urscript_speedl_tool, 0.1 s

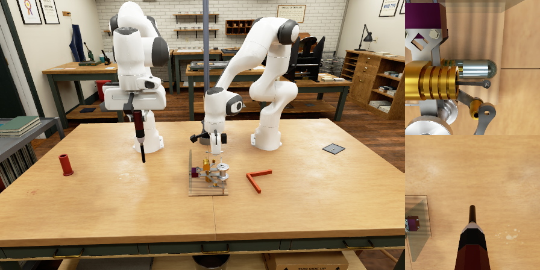R -230 296 758, -1 100 0, -100 -1 -2, 28. L 48 523 915, 0 100 -1, -2 1 100, 17. Camera 674, -1 43 90, 100 1 0

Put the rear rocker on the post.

speedl(in_tool([0.000, 0.001, 0.000, 0.00, 0.00, 0.00]), a=5) # right
rq_move(255) # right
speedl(in_tool([0.006, 0.002, 0.044, 0.00, 0.00, 0.00]), a=5) # left
rq_move(230) # left
